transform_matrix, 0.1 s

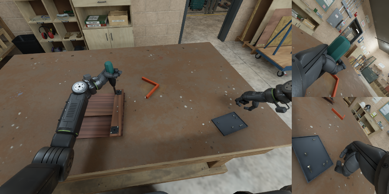R 458 -532 70, 0 0 -100, 77 64 0, 4, tips 14 27 91, 15 51 92, 5 36 62, -8 34 55, -18 32 50. L 658 46 193, 0 -100 -1, -100 0 -7, 0, tips 12 -39 96, 18 -23 95, 6 -33 64, -8 -32 63, -19 -31 62. Base. Camera 128 -12 599, 65 -8 -75, -12 -99 0
right matrix: -0.642 0.766 -0.003 0.458 0.766 0.642 0.004 -0.532 0.005 0.001 -1.000 0.070; gripper: 0.004; thumb: 0.014 0.027 0.091; index: 0.015 0.051 0.092; middle: 0.005 0.036 0.062; ring: -0.008 0.034 0.055; little: -0.018 0.032 0.050
left matrix: -0.069 -0.998 0.004 0.658 -0.010 -0.003 -1.000 0.046 0.998 -0.069 -0.009 0.193; gripper: 0.000; thumb: 0.012 -0.039 0.096; index: 0.018 -0.023 0.095; middle: 0.006 -0.033 0.064; ring: -0.008 -0.032 0.063; little: -0.019 -0.031 0.062
base: 0.000 0.000 0.000

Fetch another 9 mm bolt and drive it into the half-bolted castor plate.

right matrix: -0.642 0.766 -0.004 0.459 0.766 0.642 0.004 -0.531 0.006 0.000 -1.000 0.070; gripper: 0.003; middle: 0.005 0.036 0.063; little: -0.017 0.032 0.049
left matrix: -0.069 -0.998 0.001 0.658 0.010 -0.001 -1.000 0.046 0.998 -0.069 0.010 0.187; thumb: 0.016 -0.055 0.090; index: 0.022 -0.004 0.078; middle: 0.006 -0.034 0.059; ring: -0.009 -0.034 0.055; little: -0.018 -0.033 0.050
